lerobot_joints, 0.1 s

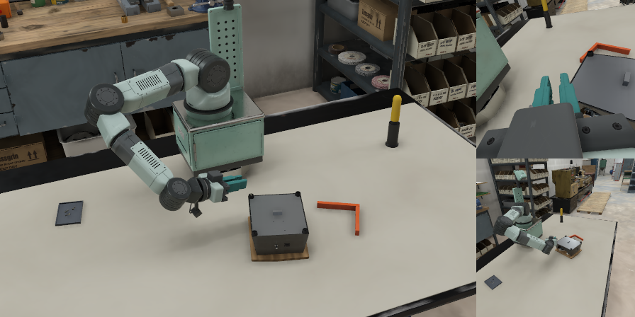R joints 75 85 55 110 -7 65 -122, 307 -38 150, -24 94 -23, 97 25 0, 15. Camera 1723 -533 1198, -79 28 -54, 35 94 -3
{"j1.pos": 74.6, "j2.pos": 85.1, "j3.pos": 55.0, "j4.pos": 109.8, "j5.pos": -7.3, "j6.pos": 64.7, "j7.pos": -122.3, "grip.pos": 16}

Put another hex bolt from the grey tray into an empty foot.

{"j1.pos": 80.2, "j2.pos": 77.1, "j3.pos": 54.9, "j4.pos": 112.6, "j5.pos": -9.9, "j6.pos": 65.0, "j7.pos": -122.0, "grip.pos": 11}
